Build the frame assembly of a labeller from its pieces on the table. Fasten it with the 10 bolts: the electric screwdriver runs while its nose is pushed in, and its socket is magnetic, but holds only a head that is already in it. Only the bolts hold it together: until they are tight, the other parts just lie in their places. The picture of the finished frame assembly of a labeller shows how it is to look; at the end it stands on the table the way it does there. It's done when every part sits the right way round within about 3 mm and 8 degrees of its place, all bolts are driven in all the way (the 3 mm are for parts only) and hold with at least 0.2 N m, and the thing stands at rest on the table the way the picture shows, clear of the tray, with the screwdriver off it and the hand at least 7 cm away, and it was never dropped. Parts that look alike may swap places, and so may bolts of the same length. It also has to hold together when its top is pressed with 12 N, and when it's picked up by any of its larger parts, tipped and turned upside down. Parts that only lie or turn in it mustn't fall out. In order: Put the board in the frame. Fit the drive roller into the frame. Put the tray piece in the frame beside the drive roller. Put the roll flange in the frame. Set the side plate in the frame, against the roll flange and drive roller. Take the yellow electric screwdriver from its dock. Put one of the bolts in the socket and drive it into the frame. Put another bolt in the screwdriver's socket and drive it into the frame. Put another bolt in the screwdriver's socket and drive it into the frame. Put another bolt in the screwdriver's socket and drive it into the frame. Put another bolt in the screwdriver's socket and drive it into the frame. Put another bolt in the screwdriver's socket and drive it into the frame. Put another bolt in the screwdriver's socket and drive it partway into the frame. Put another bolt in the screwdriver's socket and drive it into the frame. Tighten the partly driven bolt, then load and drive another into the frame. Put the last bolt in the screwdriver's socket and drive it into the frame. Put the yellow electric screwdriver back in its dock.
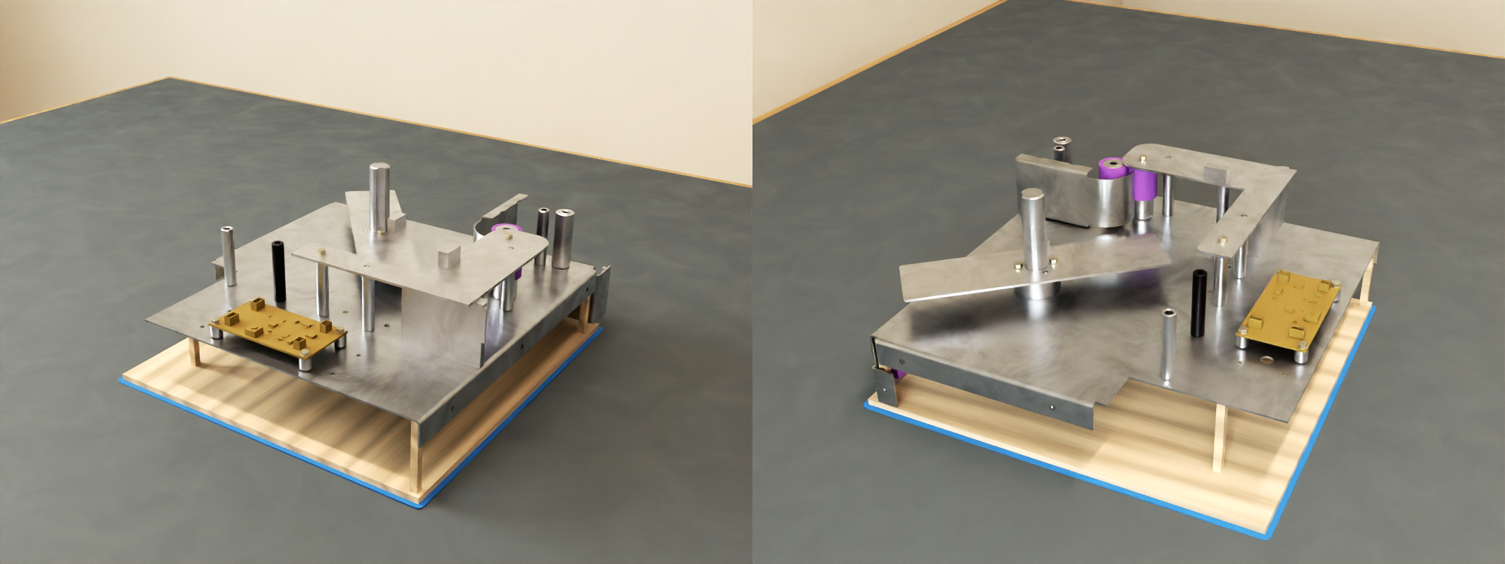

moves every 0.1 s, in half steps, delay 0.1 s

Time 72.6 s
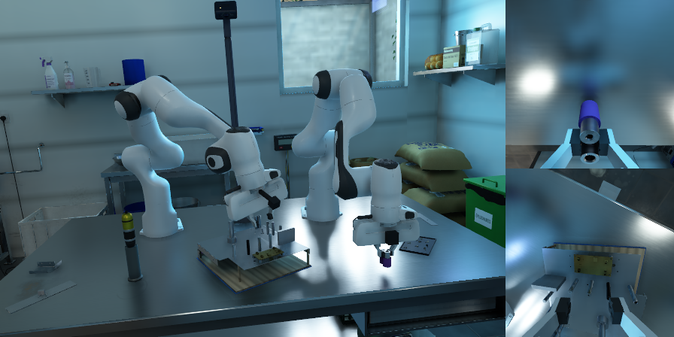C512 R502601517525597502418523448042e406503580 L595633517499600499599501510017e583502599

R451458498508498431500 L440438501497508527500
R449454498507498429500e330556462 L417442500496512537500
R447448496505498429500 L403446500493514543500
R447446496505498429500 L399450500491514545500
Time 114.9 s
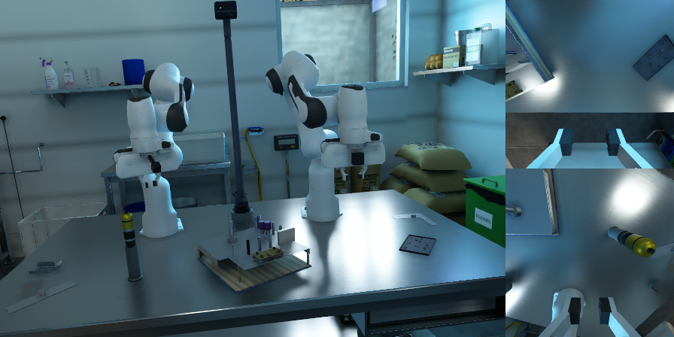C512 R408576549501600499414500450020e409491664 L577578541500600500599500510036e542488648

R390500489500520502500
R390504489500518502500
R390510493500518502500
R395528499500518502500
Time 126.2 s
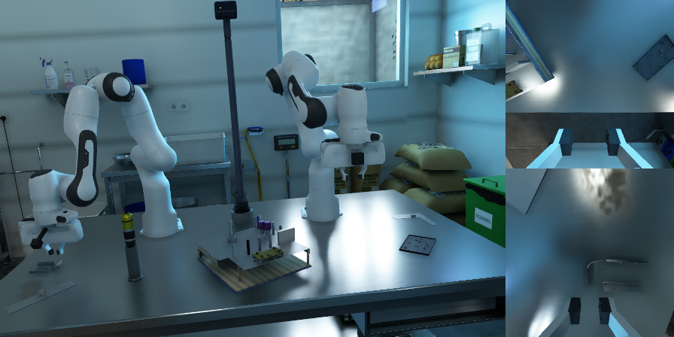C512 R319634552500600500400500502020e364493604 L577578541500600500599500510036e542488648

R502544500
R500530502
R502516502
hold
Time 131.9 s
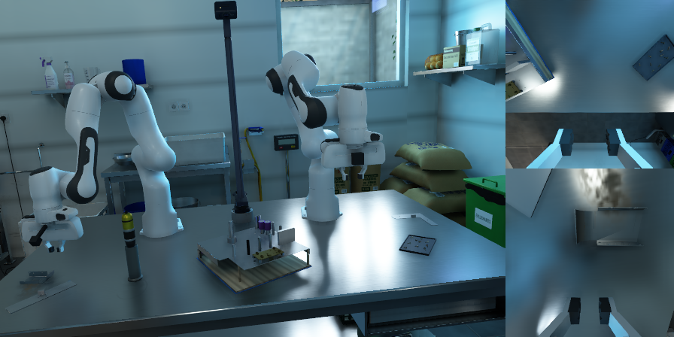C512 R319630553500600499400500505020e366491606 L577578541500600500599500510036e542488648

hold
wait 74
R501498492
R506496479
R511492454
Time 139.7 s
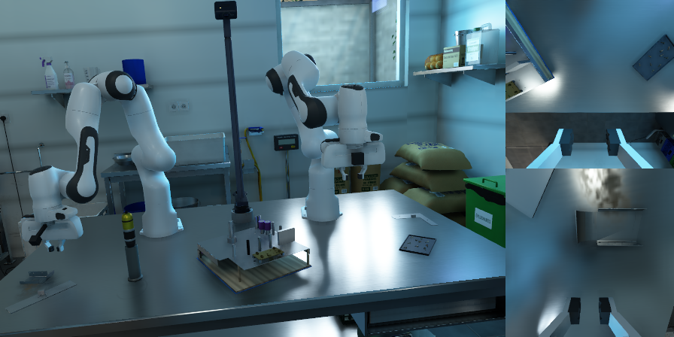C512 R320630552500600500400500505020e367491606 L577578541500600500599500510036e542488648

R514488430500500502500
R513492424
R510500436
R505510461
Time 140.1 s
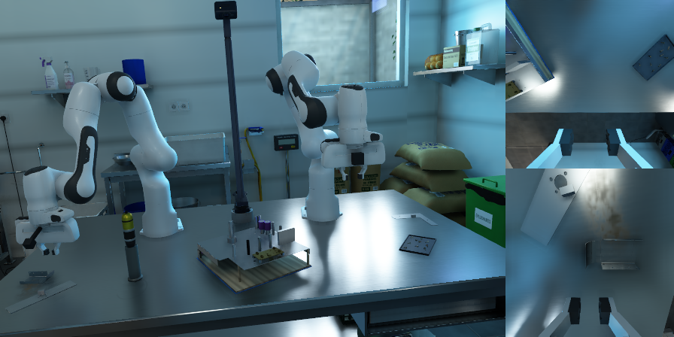C512 R322628539500600500400500505020e367492602 L577578541500600500599500510036e542488648

R504512479
hold
R500502498
hold
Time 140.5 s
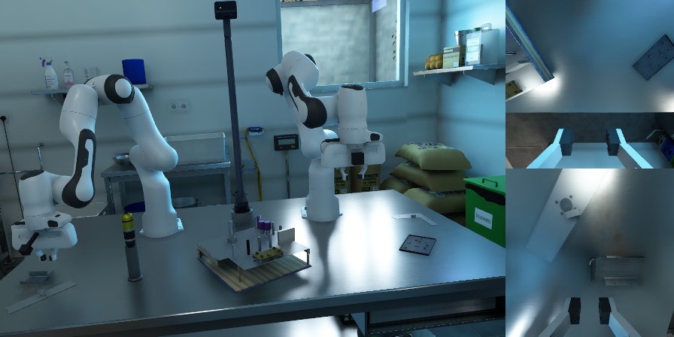C512 R323630534500600500400500505020e366494599 L577578541500600500599500510036e542488648

hold
hold
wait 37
R500504500
R500510502
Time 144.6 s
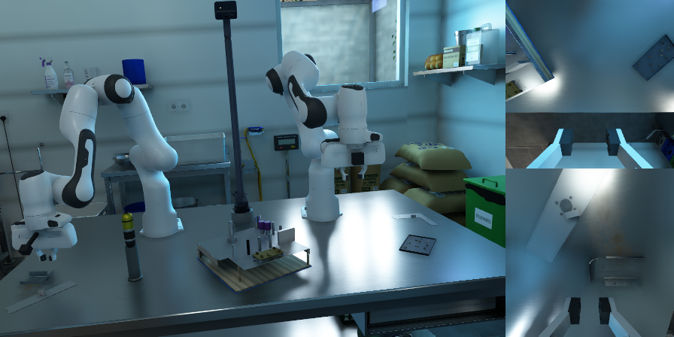C512 R323630534500600499400500505020e366494599 L577578541500600500599500510036e542488648

R500522502
R500538500
R500550498
R500550498
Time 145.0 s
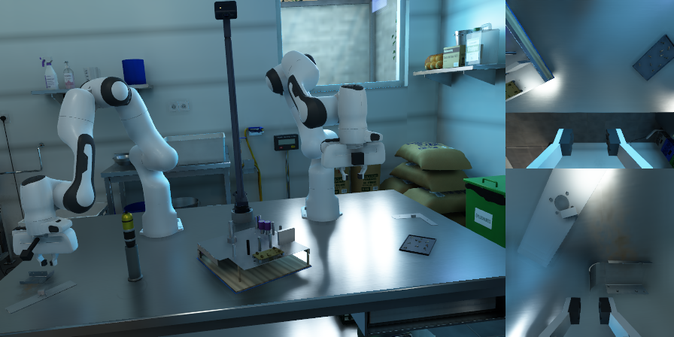C512 R323636534500600500400500505020e364496596 L577578541500600500599500510036e542488648

R500540498
R500524500
R498512500
R500506502
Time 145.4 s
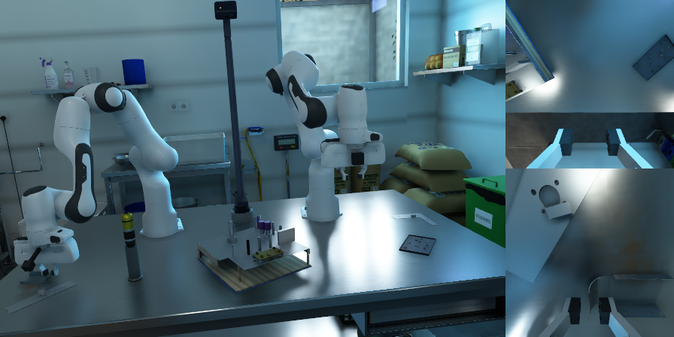C512 R323643534500600500400500505020e360501591 L577578541500600500599500510036e542488648

hold
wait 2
R500500500500500500480
hold
hold
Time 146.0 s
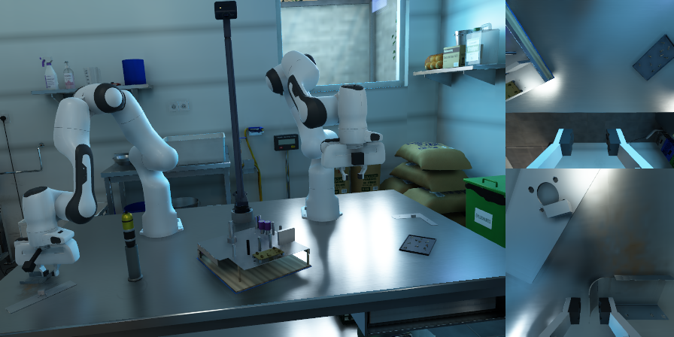C512 R323644534500600499400500505020e359502590 L577578541500600500599500510036e542488648

hold
hold
R500502500500500498500
hold
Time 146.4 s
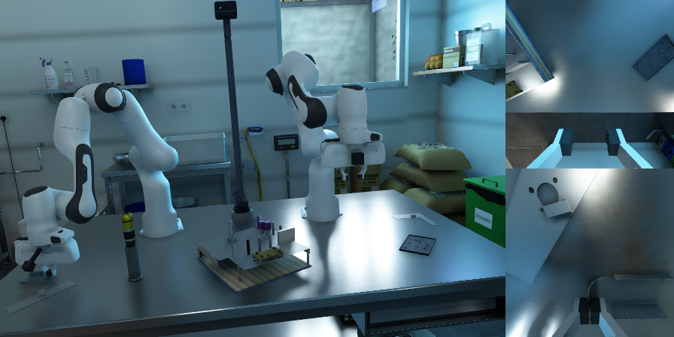C512 R323643534499600499400499505002e360502590 L577578541500600500599500510036e542488648

hold
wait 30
R500500500 L498500498500500502488
R500496500 L489500495500500504500
R500486500 L475498491499500508500
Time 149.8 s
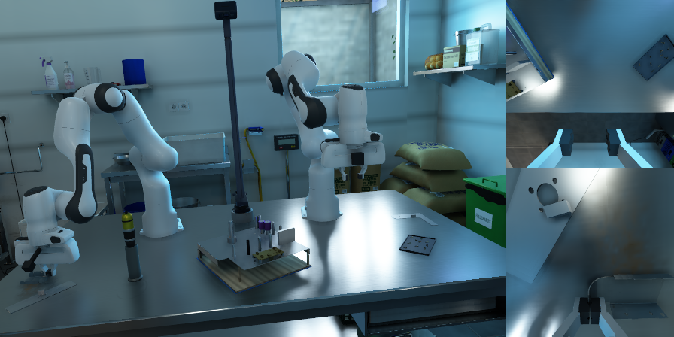C512 R323643534499600499400499506001e360501590 L577578541499600500599501510036e542488648

R502470500 L448496484498500516500e510496497
R506452497500498498500 L424494475497500525500
R519438488500494496500 L409492467496500531500
R534430478501490494500 L405490463496500535500
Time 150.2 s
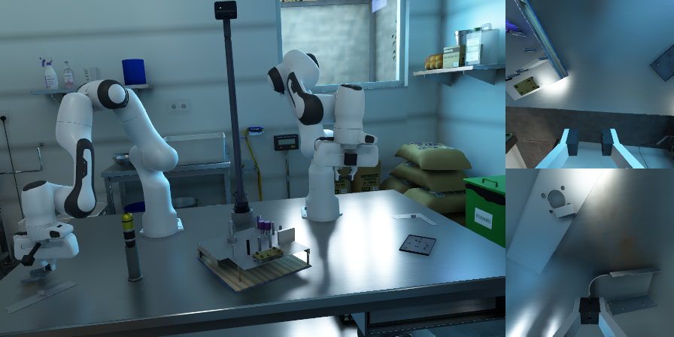C512 R323637534500600499400500505001e362498594 L567577537488599499599512510024e544487648

R553428469501484492500 L401486462496500537500e535492476
R566426464501480492500 L399486462496500537500
R576426461501478490500 L394490461496500537500
R578424458501478490500 L392492459496500537500
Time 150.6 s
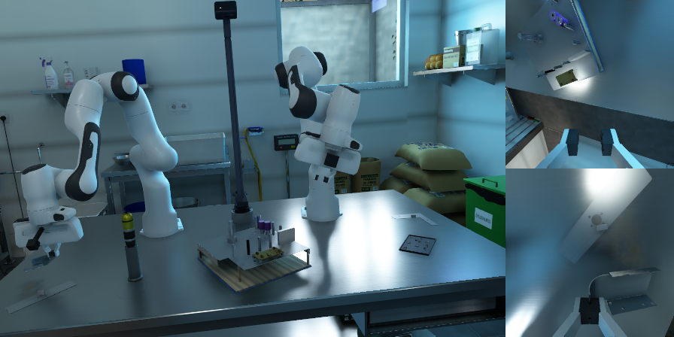C512 R333622528505600499400505494001e371491602 L546575529464593496593536510024e552485643

R576424461499478488500 L392488459496500535500
R576424462499478488500 L396486460496500535500
R574426463499478490500 L405486461496498535500
R576426461499478490500 L419488466496498531500
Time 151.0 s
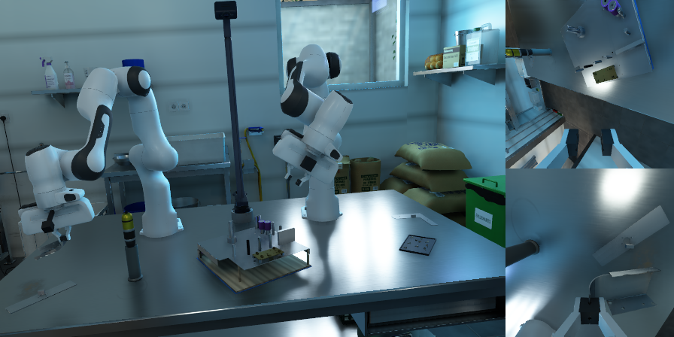C512 R349607520512599500403512479001e380487608 L524572521442581495581558509024e564485633

R576422461499478488500 L443490479496500521500
R576422462497478488500 L467494490497500512500
R582430464497476488500 L485498496
R589446469496474486500
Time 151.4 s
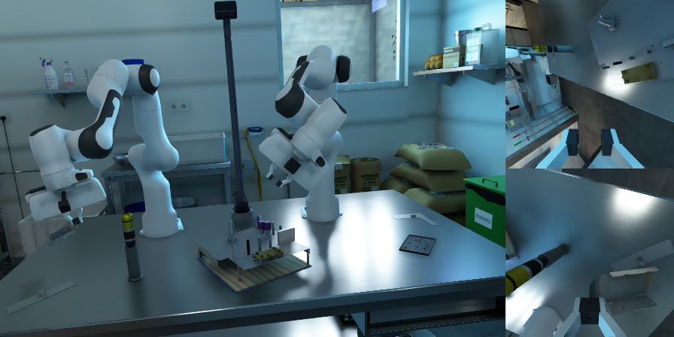C512 R365591512519598501409518463001e386485612 L511570516430571493571570508024e571486625

R600468478494472485500
R607484487492472485500
R612496494492470483500
R615498498492468483500
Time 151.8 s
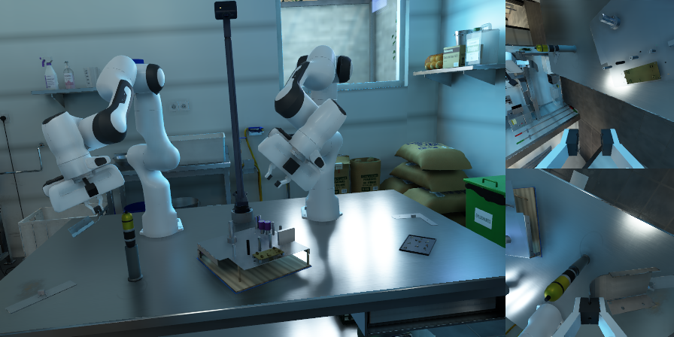C512 R386583507528596502421525445001e390485613 L511570516429571493570571508024e571487625

R614500496490470483500
R614498494488470483500
R612498494488470483500
R614498496488470483500
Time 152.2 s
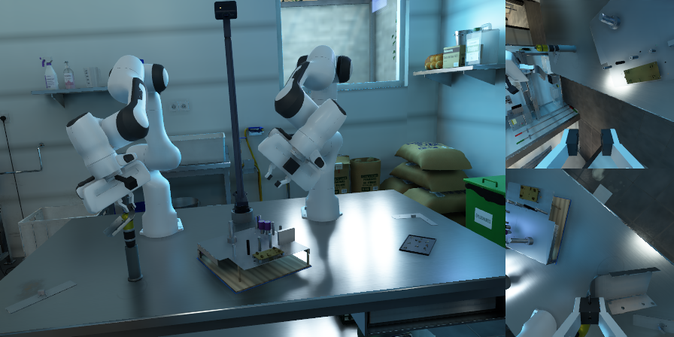C512 R410583506539592503439528426001e393485613 L511570516429571493570571508024e571487625

R613500500488472481500
R611500505486472482500
R608498513484474484500
R608496523484474484500
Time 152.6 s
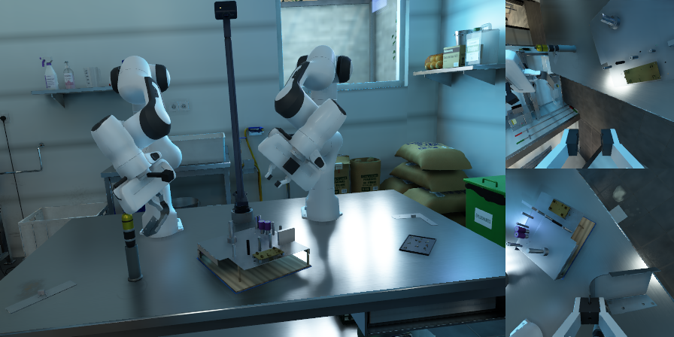C512 R434582506549587505460527412001e395485610 L511570516430571493570571508024e571487625

R603498534484474484500
R602500542484476484500
R600500546484478484500
R598500546484478484500
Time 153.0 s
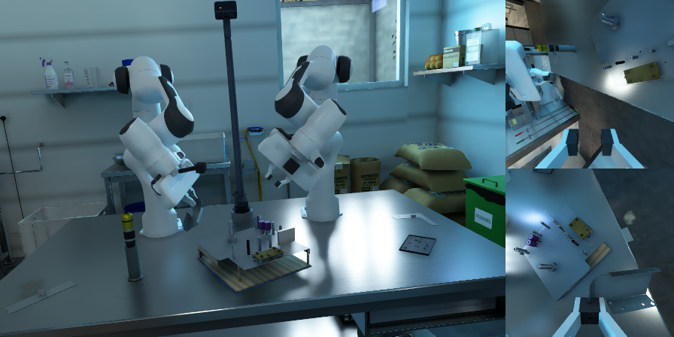C512 R457582513557582505481520404001e398485611 L511570516430571493570571508024e571487625

R596502545484478484500
R596504543484478484500
R590504541484480486500
R577500539484482486500
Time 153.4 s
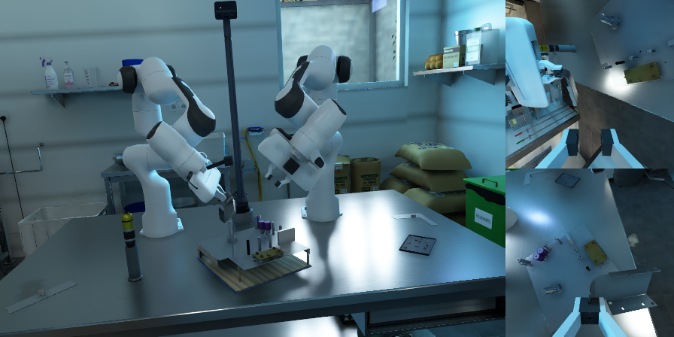C512 R477583522565575506499509400001e402486612 L511570516429571493570571508024e571487625

R556500529489488489500
R532502516493494495500
R513502506498498498500
hold
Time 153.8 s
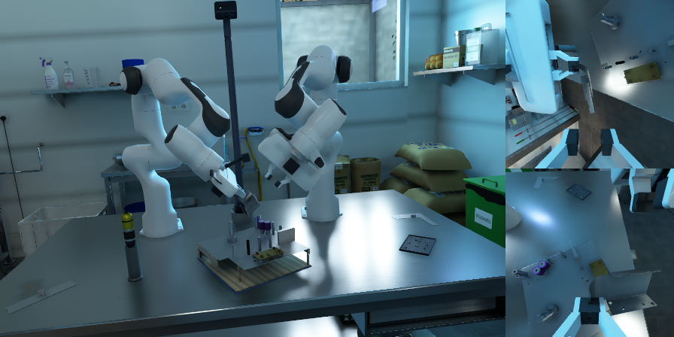C512 R490583528570571506509500400001e404486611 L511570516430571493570571508024e571487625

R500500500
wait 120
L498500500
L494504501502498502500
L488512501504494501500
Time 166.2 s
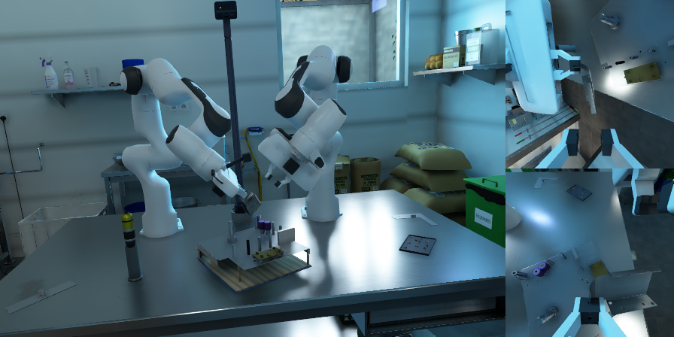C512 R490583529570571506509500400001e404486611 L511570516429571493570571508024e571487625

L480526500508490503500e521510475
L470538500512488503500
L468542498515488504500
L466536500510490503500
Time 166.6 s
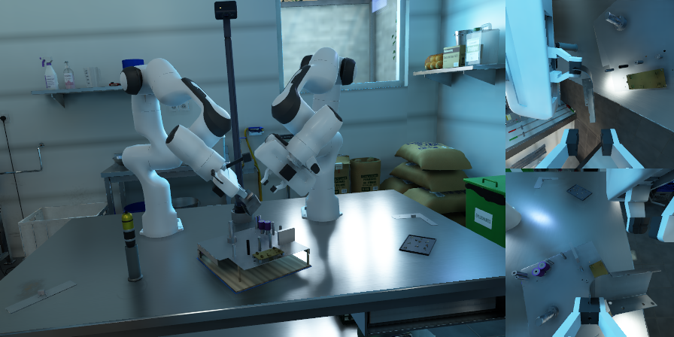C512 R490583529570571506509500400001e404486611 L507575516429570493568571517024e575488620

L474526499506492501500
L480518498
L486516498
L486516500
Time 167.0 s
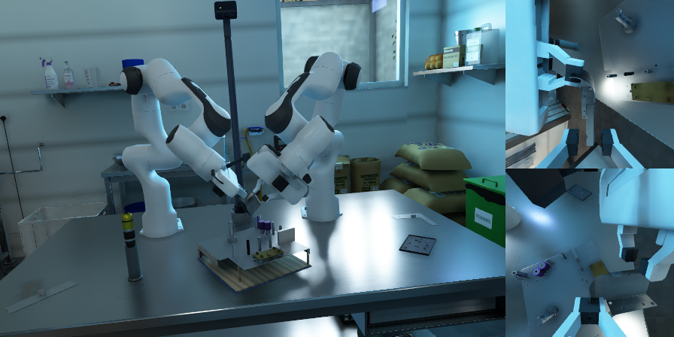C512 R490583529570571506509500400001e404486611 L501581516428569493566571525024e578491614

L490512499
L494506499
hold
hold
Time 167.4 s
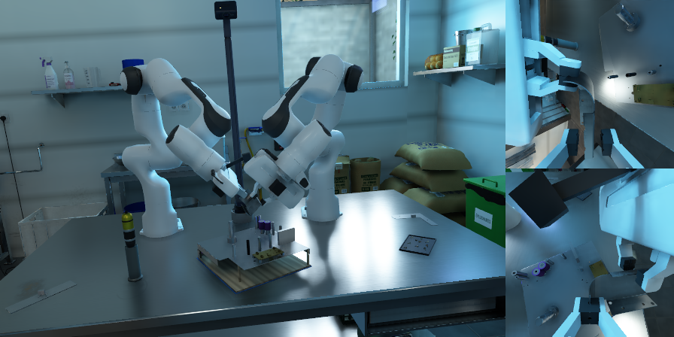C512 R490583529570571506509500400001e404486611 L499584515428569493566571525024e578493611

L500500498500500500476
hold
L500500500
hold
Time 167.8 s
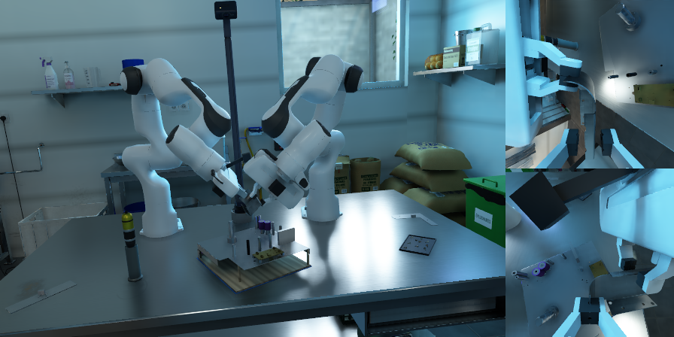C512 R490583529570571506509500400001e404486611 L499584515428569493566571525019e578493611

hold
hold
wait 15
R500500500500500500518
hold
